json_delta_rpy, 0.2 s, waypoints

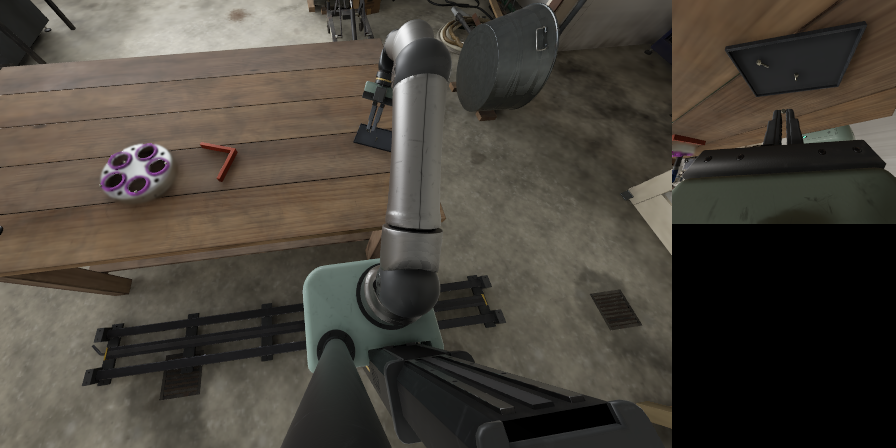R 582 -60 68, -52 32 -79, -51 -86 -1, 6. Base. Camera -9 142 632, 40 -5 -91, -13 -99 0

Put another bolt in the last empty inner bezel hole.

{"arm": {"position": {"x": -2.7, "y": 1.2, "z": 34.3}, "rotation": {"roll": -5.9, "pitch": -9.8, "yaw": 0.5}, "grip": 0.00}, "base": {"forward": 0.0, "left": 0.1, "turn_left": 0.0}}
